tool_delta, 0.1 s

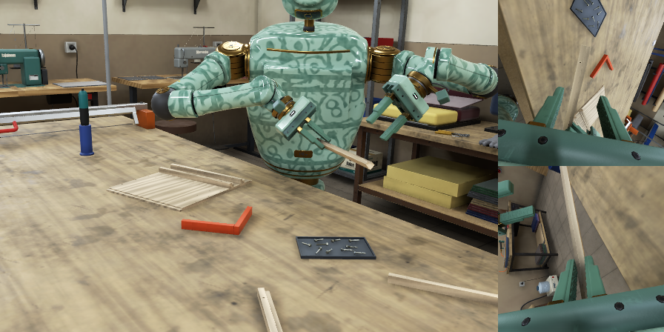R 199 290 1311, 74 56 -38, -66 71 -24, 13. L 313 228 1202, -67 70 -24, -66 -71 -24, 50. Base. Camera 439, 0 26 96, 100 -2 0

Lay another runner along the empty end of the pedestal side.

R500500500500500500487 L497499507500500500503 B500500500
